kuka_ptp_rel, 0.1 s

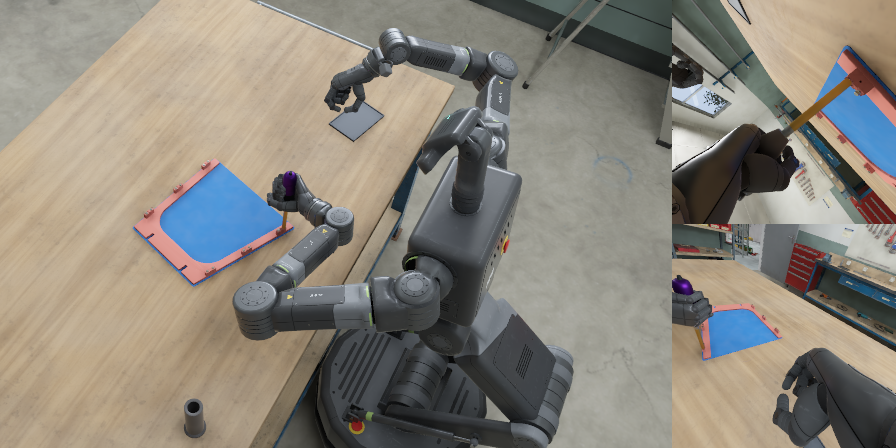R joints 78 79 -53 115 100 -66 21, 449 -277 192, -12 33 -94, 94 35 0, 0, tips 18 36 107, 18 58 108, 6 43 74, -10 40 66, -22 39 59. L joints 85 29 -98 131 -10 -86 -1, 508 40 158, 93 35 -9, -34 93 14, 0, tips 36 -63 103, 20 -36 71, 5 -34 71, -9 -30 66, -21 -29 65. Torso joints 189. Base. Camera 1 1078 1631, 17 -57 -80, -89 -43 12

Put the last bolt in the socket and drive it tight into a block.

L: PTP_REL {A1 -0.07, A2 0.00, A3 -0.04, A4 -0.04, A5 -0.09, A6 0.03, A7 0.02}
